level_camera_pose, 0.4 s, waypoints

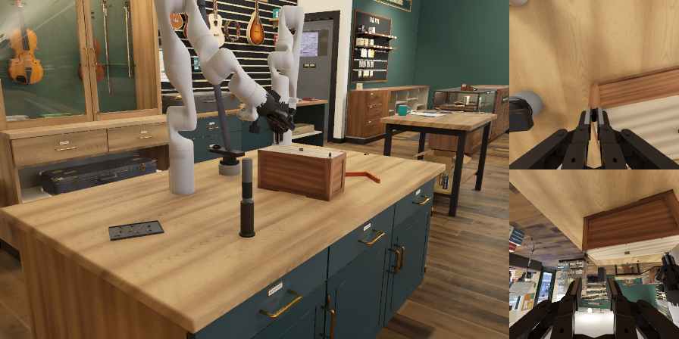R 104 174 1319, 66 59 47, -58 0 82, 36. L 105 272 1671, 0 100 -1, 70 0 -71, 8. Camera 464, 0 24 97, 100 -1 0
R526544580566559547442500582036 L526568668500600499570500429008

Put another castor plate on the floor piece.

R526544580566559547442500581036 L526569668500600500570500428023
